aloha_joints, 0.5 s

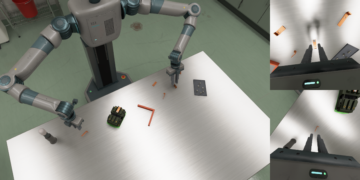R joints 69 64 -78 107 -100 87 -84, 546 -405 151, -1 0 -100, 80 60 0, 20. L joints 72 67 -105 118 -126 60 -117, 511 384 39, 24 1 -97, 0 100 1, 25. Torso joints 752. Base. Camera 1089 -296 1293, -46 25 -85, 48 88 0
[1.255, 1.162, -1.829, 2.058, -2.205, 1.043, -2.037, 0.20, 1.212, 1.116, -1.359, 1.874, -1.751, 1.511, -1.470, 0.16, 0.752, 0.000, 0.000, 0.000]

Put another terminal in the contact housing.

[1.225, 1.146, -1.833, 2.020, -2.220, 1.006, -2.038, 0.17, 1.212, 1.115, -1.359, 1.875, -1.751, 1.512, -1.469, 0.16, 0.752, 0.000, 0.000, 0.000]
